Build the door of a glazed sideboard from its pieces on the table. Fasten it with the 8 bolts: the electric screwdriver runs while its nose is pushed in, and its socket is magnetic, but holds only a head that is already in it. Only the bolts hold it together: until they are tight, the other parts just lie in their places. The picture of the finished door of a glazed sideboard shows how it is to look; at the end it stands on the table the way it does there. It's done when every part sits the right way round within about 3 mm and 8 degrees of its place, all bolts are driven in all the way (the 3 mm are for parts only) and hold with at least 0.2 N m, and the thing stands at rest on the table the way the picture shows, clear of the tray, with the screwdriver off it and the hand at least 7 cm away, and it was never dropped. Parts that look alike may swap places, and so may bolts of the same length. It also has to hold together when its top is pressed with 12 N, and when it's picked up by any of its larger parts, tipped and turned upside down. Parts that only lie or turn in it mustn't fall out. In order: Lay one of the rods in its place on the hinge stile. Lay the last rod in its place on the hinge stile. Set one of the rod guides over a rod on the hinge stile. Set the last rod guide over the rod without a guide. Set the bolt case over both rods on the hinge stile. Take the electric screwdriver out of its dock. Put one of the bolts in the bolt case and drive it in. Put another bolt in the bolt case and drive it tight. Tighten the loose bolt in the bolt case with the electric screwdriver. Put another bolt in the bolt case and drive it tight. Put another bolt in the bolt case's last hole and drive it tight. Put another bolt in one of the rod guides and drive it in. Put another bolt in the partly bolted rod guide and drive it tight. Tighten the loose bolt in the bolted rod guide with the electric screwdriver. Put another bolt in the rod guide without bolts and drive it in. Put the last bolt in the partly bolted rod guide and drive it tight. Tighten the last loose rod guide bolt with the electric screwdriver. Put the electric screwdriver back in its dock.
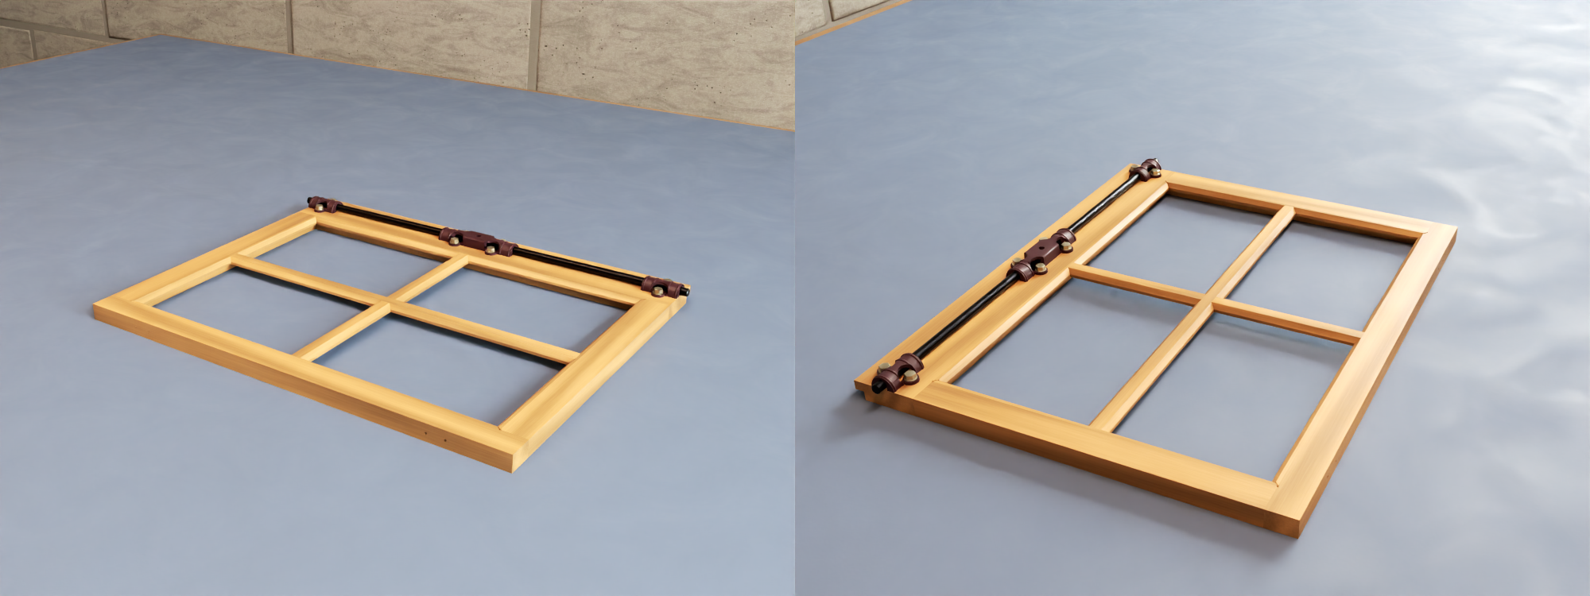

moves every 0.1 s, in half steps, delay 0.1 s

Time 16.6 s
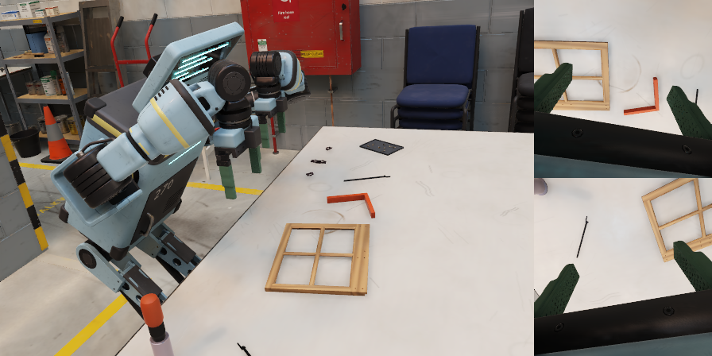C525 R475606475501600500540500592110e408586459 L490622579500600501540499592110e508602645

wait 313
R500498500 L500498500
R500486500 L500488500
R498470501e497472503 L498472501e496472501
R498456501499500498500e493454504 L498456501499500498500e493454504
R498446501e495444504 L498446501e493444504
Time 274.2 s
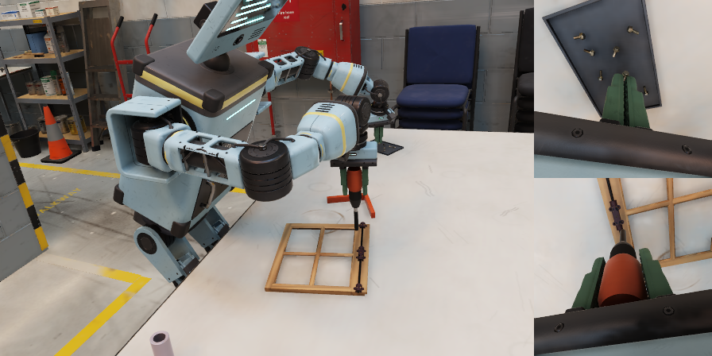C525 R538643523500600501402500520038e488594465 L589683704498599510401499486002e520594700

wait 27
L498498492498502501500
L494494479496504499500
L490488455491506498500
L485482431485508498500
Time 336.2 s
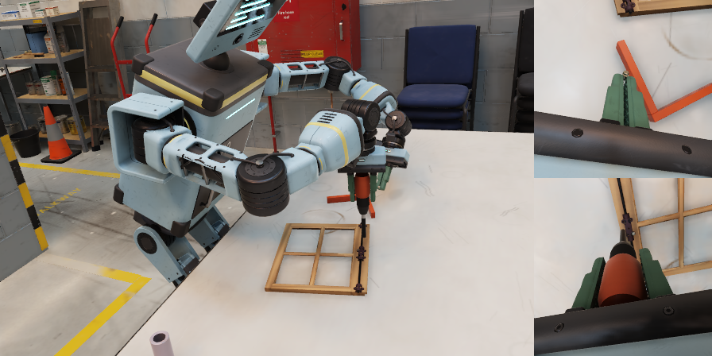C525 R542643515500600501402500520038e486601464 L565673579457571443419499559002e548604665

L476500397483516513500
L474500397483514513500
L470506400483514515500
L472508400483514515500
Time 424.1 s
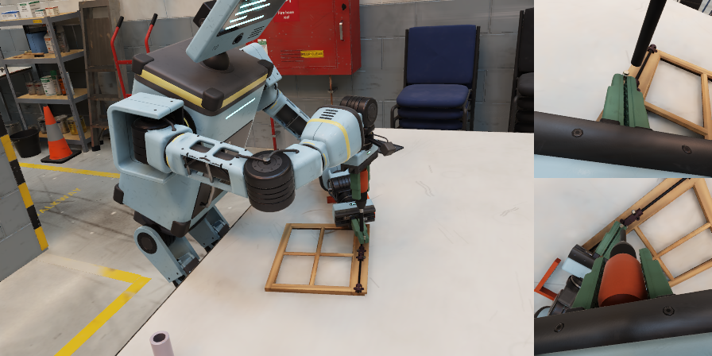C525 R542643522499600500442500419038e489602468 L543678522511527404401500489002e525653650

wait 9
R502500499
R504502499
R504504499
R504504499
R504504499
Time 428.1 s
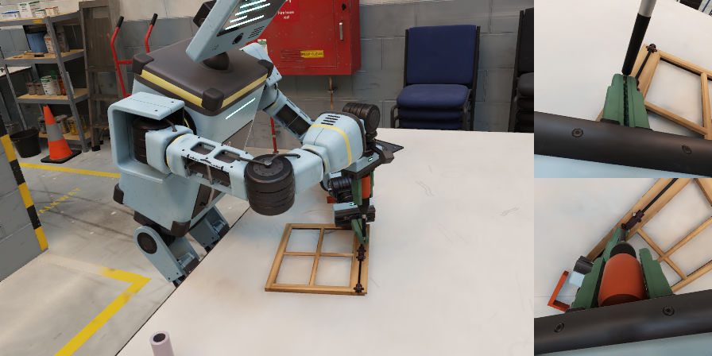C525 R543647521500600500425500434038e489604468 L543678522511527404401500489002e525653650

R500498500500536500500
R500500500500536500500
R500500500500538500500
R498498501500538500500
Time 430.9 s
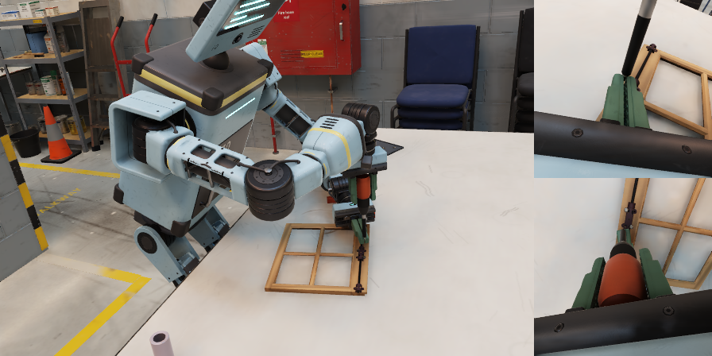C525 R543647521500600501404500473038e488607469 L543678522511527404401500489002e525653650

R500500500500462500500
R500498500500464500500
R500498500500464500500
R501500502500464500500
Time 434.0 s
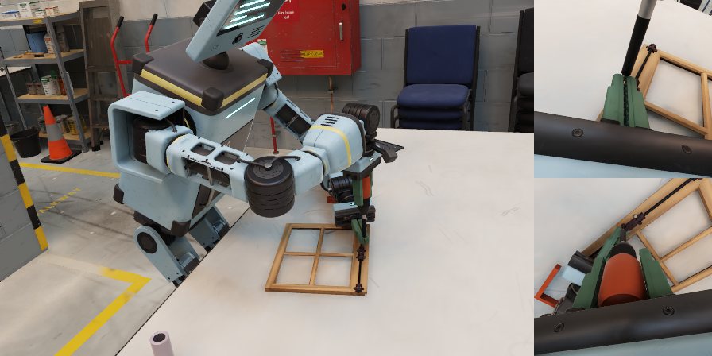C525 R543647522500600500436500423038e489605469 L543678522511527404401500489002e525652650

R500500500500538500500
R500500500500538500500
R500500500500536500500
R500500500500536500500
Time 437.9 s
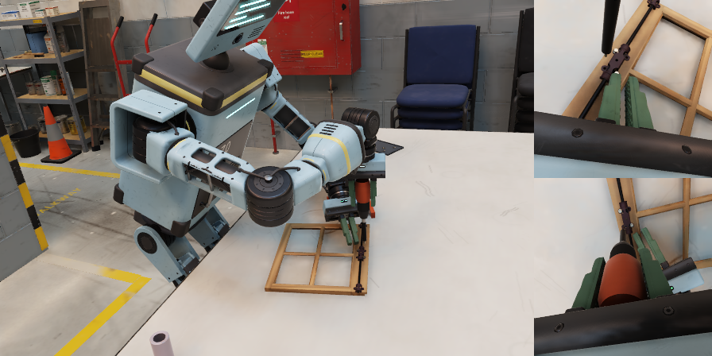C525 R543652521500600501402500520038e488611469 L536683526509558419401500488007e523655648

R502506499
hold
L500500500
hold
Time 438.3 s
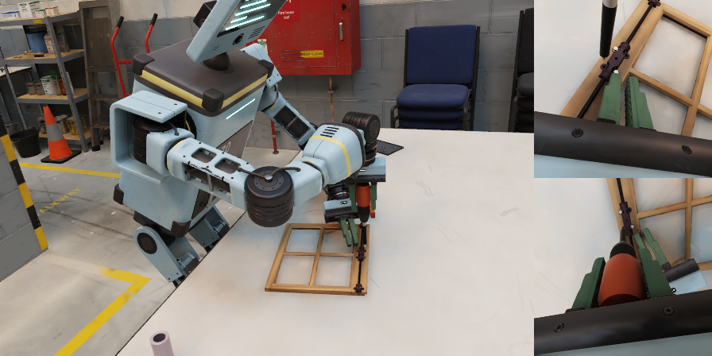C525 R543653521500600501402500520038e488611469 L536683526509557419401500488007e523655648

hold
hold
hold
hold
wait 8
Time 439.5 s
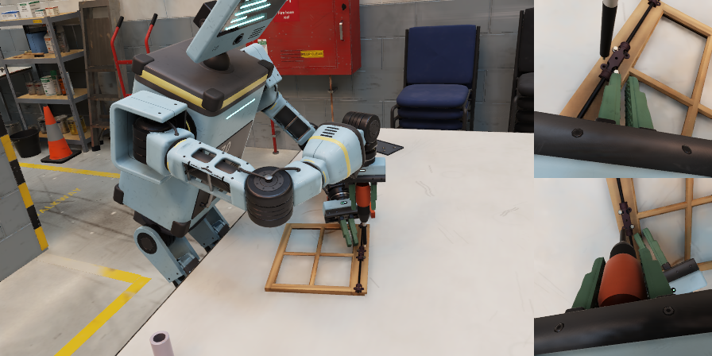C525 R543653521500600501402500520038e488611469 L536683526509557419401500488007e523655648

hold
hold
hold
hold
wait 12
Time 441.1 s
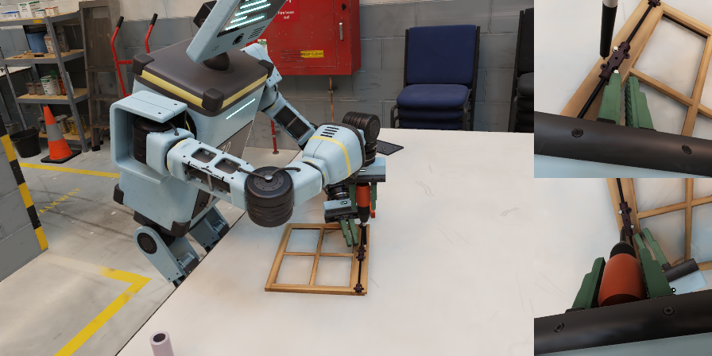C525 R543653521500600501402500520038e488611469 L536683526509557419401500488007e523655648

hold
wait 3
R500500500
R501502502
R501504502
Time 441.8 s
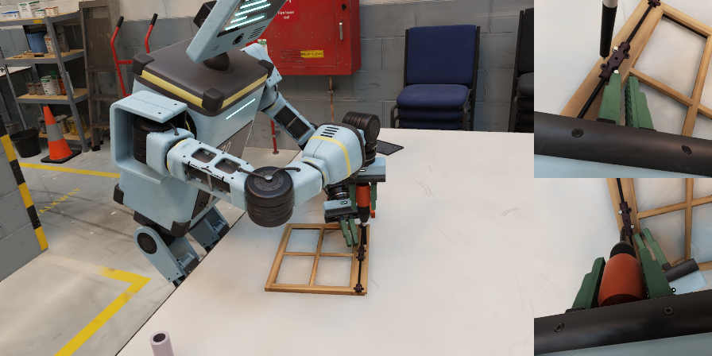C525 R543653521500600501402500520038e488611469 L536683526509557419401500488007e523655648

R499506502
R499506502
R498506501
R498506501
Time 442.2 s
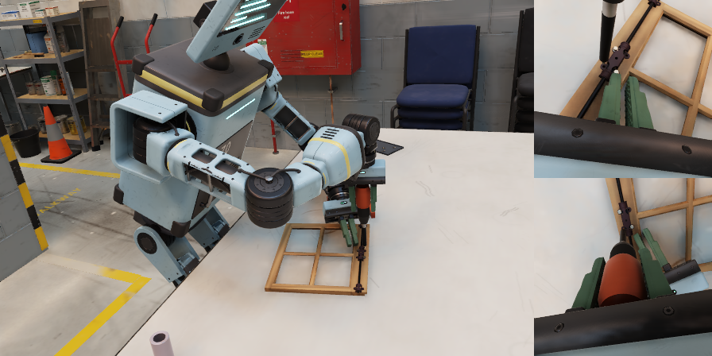C525 R543655522500600501402500520038e487612469 L536683526509557419401500488007e523655648

R498504501
R498502501
R500502500
R502502499
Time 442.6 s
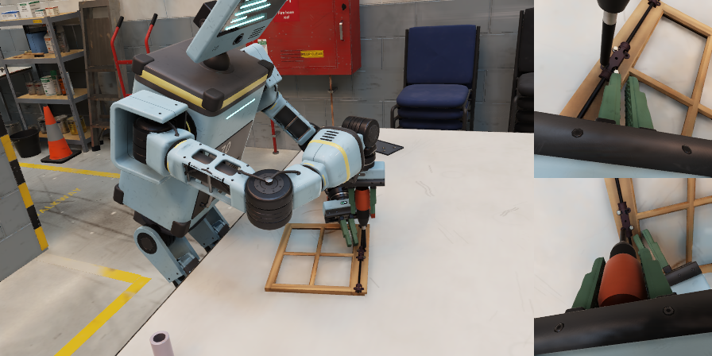C525 R543656522500600501402500520038e487613469 L536683526509557419401500488007e523655648

R500502500
R498502501
hold
R500502500
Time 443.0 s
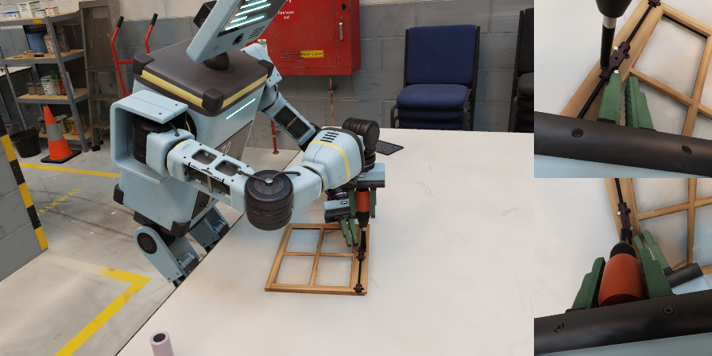C525 R543657522500600501402500520038e487613469 L536683526509557419401500488007e523655648

R500502500
R500502500
R498502501
R498502501
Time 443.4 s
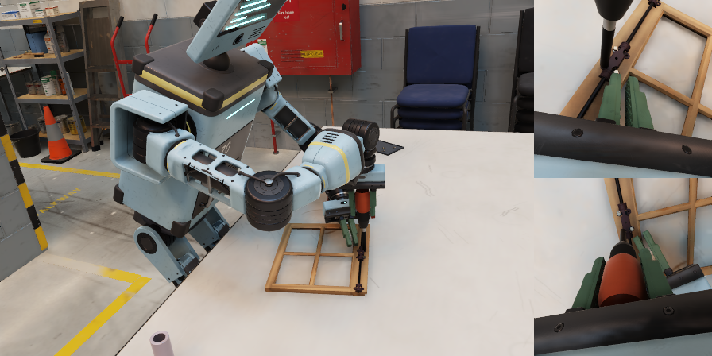C525 R543657522500600501402500520038e487613469 L536683526509557419401500488007e523655648

R500498500
hold
hold
hold
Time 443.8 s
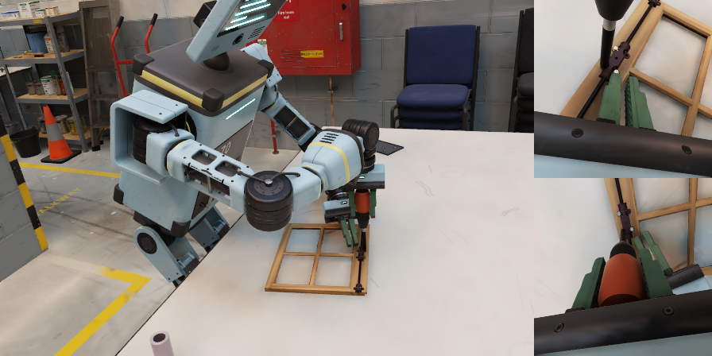C525 R543657522500600501402500520038e487613469 L536683526509557419401500488007e523655648

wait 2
L500502500
L502504499
L502504499
L500502500
hold
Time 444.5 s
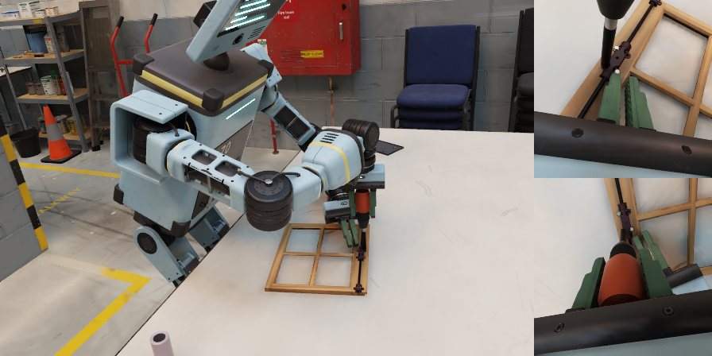C525 R543657522500600501402500520038e487613469 L536684526509557419401500488007e523655648

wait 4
L500506500
L500510500
L498512501
hold
hold
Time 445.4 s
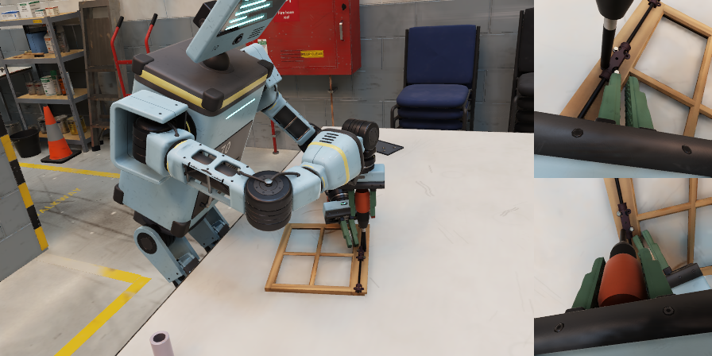C525 R543657522500600501402500520038e487613469 L536684526510556418401500488007e522656648

hold
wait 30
R500502500
R500506500
R500510500
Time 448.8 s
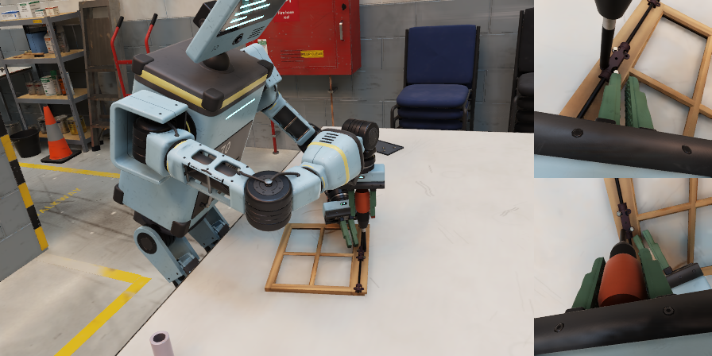C525 R543657522500600501402500520038e487613469 L536684526510556418401500488007e522656648

hold
R500508500
hold
R500508500
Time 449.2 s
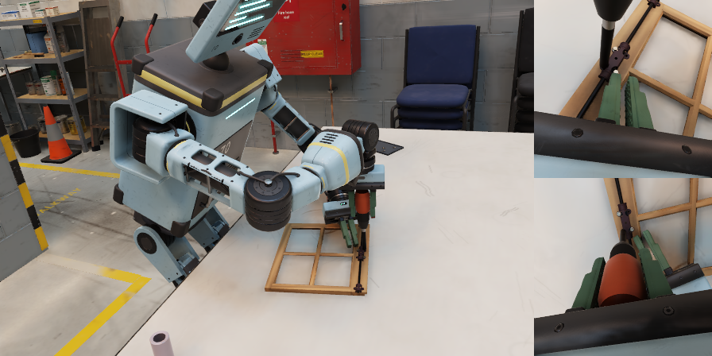C525 R543658522501600501402500520038e487614469 L536684526510556418401500488007e522656648

hold
R500508500
hold
R500508500
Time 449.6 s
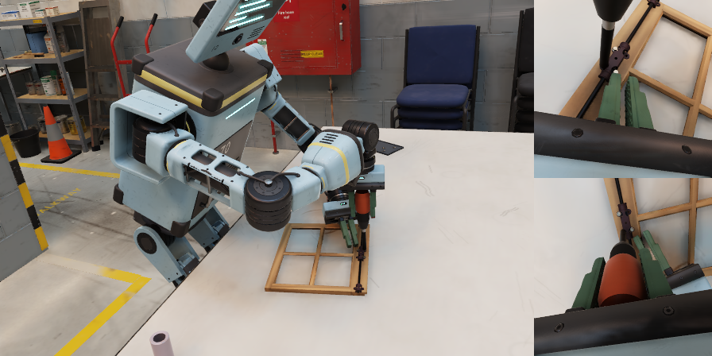C525 R543658522500600501402500520038e487614469 L536684526510556418401500488007e522656648

hold
R500508500
hold
R500510500
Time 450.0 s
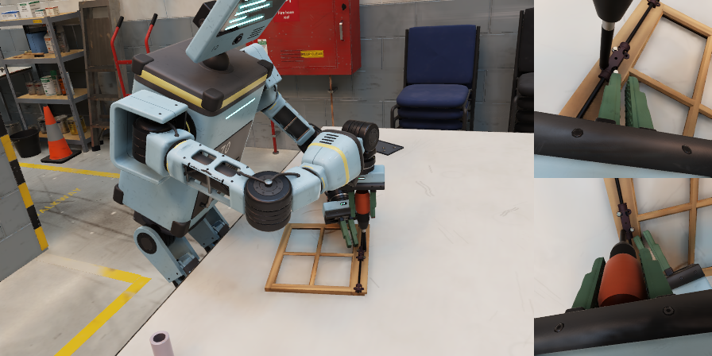C525 R543658522500600501402500520038e487614469 L536684526510556418401500488007e522656648

hold
R500508500
hold
hold
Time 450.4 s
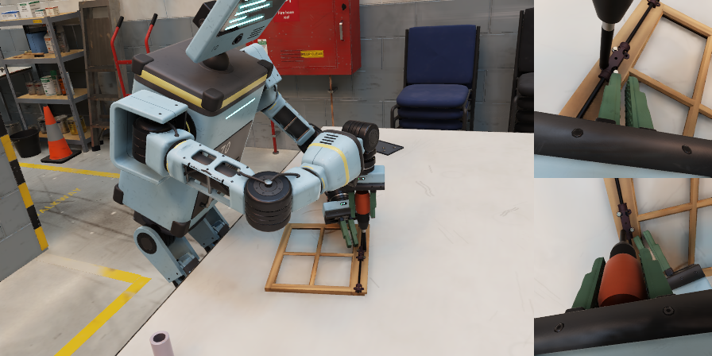C525 R543658522500600501402500520038e487614469 L536684526510556418401500488007e522656648

R500508500
hold
hold
R500510500
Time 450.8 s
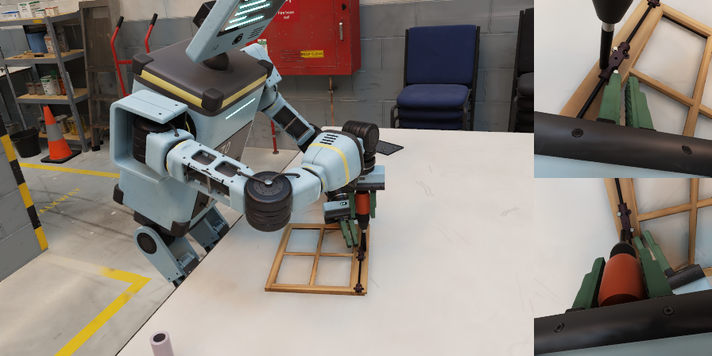C525 R543658522500600501402500520038e487614469 L536684526510556418401500488007e522656648

hold
R500508500
hold
R500508500
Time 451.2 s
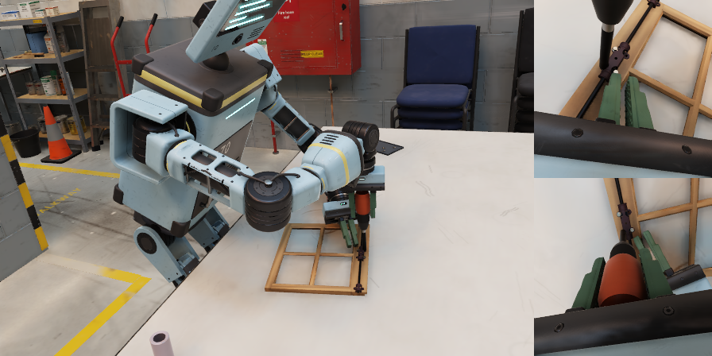C525 R543659522500600501402500520038e487614469 L536684526510556418401500488007e522656648

hold
hold
R500510500
hold
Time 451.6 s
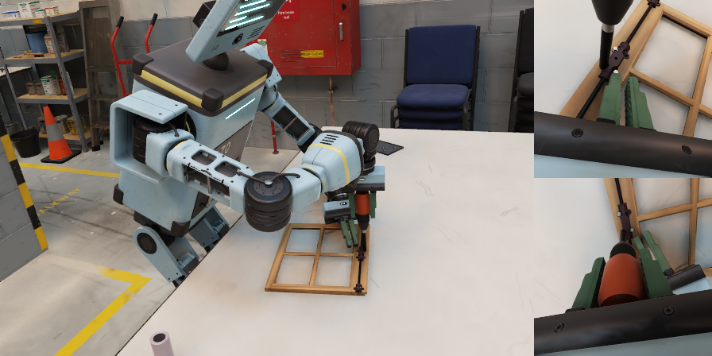C525 R543659522500600501402500520038e487614469 L536684526510556418401500488007e522656648

R500508500
R500508500
hold
hold
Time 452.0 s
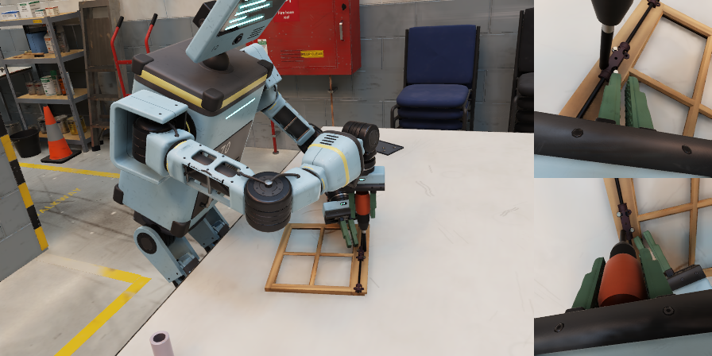C525 R543659522500600501402500520038e487614469 L536684526510556418401500488007e522656648

R500510500
hold
hold
hold
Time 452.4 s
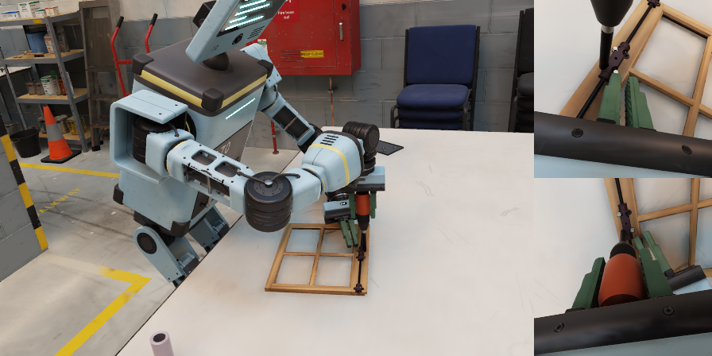C525 R543659522500600501402500520038e487614469 L536684526510556418401500488007e522656648

hold
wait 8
Re492544515
hold
R500506500
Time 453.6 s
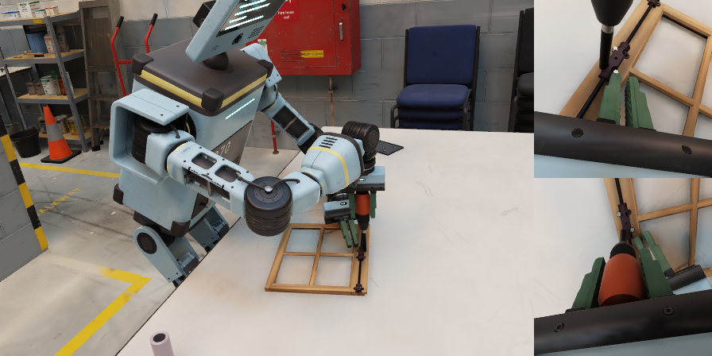C525 R543659522500600500402500520038e486619471 L536684526510556418401500488007e522656648

R500500500
R500498500
R500496500
R500492500
R502486499e505484495
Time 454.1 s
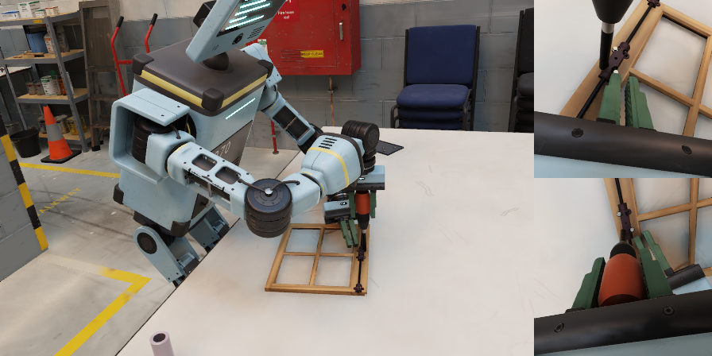C525 R543658522500600501402500520038e486619471 L536684526510556418401500488007e522656648

R502484499
R500490500e502480493
R500490500
R499488498
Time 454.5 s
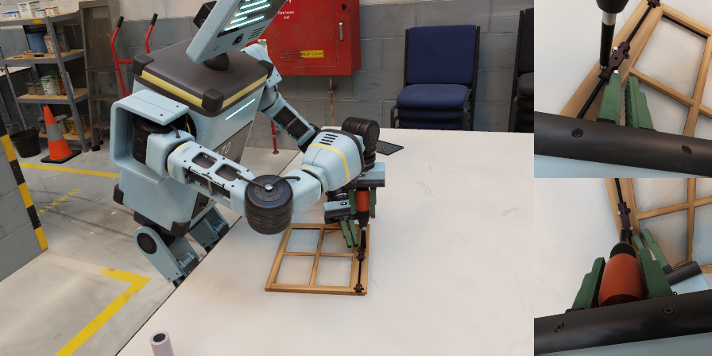C525 R543656522500600501402500520038e487615470 L536684526510556418401500488007e522656648

R499490498
R500490500
R500490500
R500490500
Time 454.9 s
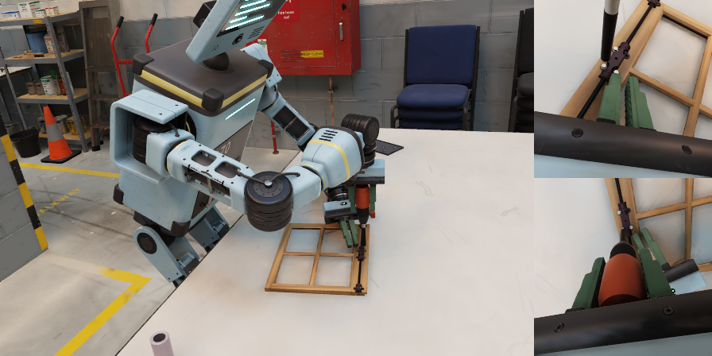C525 R543654522500600501402500520038e487614470 L536684526510556418401500488007e522656648

R500494500
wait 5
R500498500
hold
hold
hold
hold
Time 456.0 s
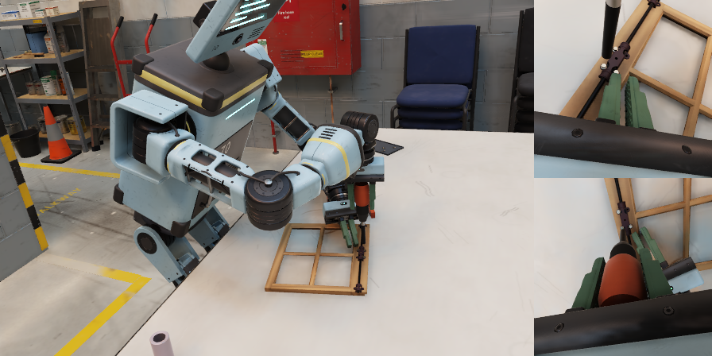C525 R542653522500600501402500520038e487613470 L536684526510556418401500488007e522656648

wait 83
R502494499 L501506502
R502486499e503482495 L501496502
R496474495e501468487 L501482504
R487466489e496458478 L500466506
R479466483e490456472 L504466528504504501500
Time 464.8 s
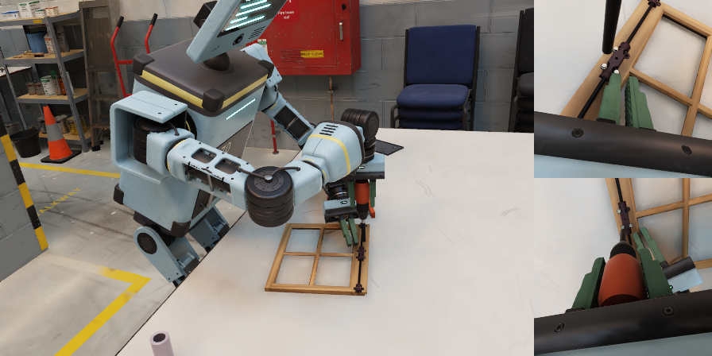C525 R542649521500600501402500520038e487607467 L536681527510557419401500488007e524655648

R478472479 L515474562509514502500
R483478482e486480479 L525480584513520501500
R486486487 L530488593516524500500
R492492492 L528492596518526499500
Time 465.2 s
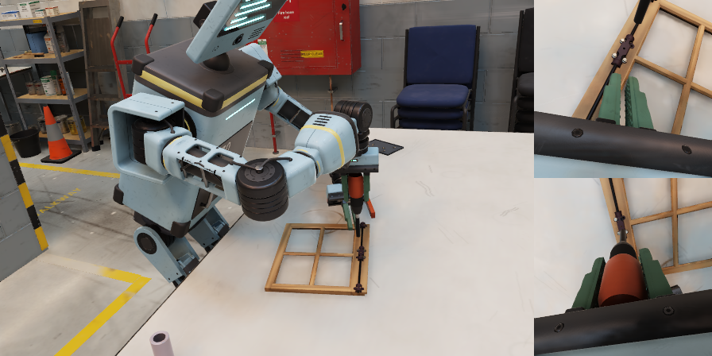C525 R538643517500600501402500520038e484603462 L540676541501563423400500499007e532641662

R495498497 L527494598518526499500
L526494601518528499500
L527496605518528499500
L531498606518526497500
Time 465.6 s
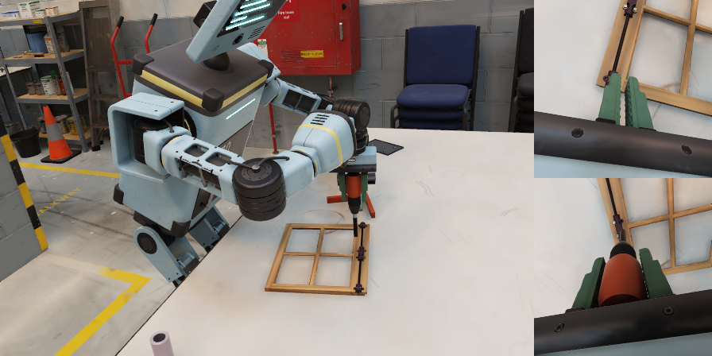C525 R537643516500600501402500520038e484603462 L546674563487574434402500519007e534627676

L535502604517526495500
L535504604519528495500
L535502606519528493500
L535498606516526491500
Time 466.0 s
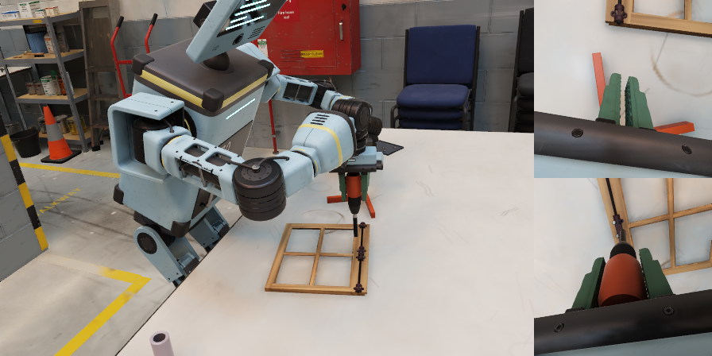C525 R537643516500600501402500520038e484603462 L553674586478582448408500538007e531618685

L535500604516526491500
L536502602516526491500
L542502598516526491500
L542502600516526489500e492472517
